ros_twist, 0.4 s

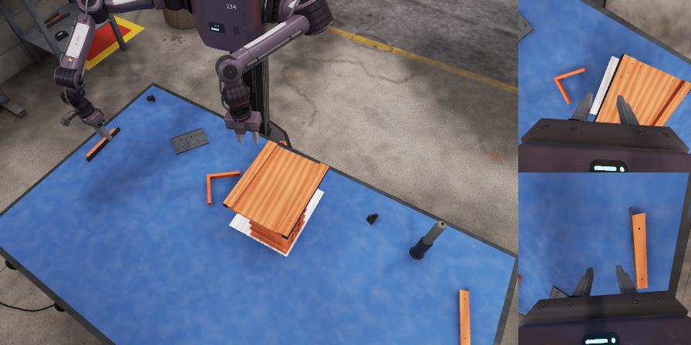R 533 -422 89, 8 28 -96, -28 -91 -29, 41. L 527 212 255, -1 12 -99, -3 99 12, 45. Base. Camera 1246 503 1186, -53 -19 -83, -29 96 -4

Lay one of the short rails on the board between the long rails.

right_twist: {linear: {x: -0.003, y: -0.012, z: -0.004}, angular: {x: 0.01, y: 0.00, z: 0.00}}
right_gripper: {position: 0.041}
left_twist: {linear: {x: -0.003, y: -0.014, z: 0.004}, angular: {x: 0.01, y: 0.00, z: 0.00}}
left_gripper: {position: 0.045}
cmd_vel: {linear: {x: -0.067, y: -0.223}, angular: {z: 0.160}}
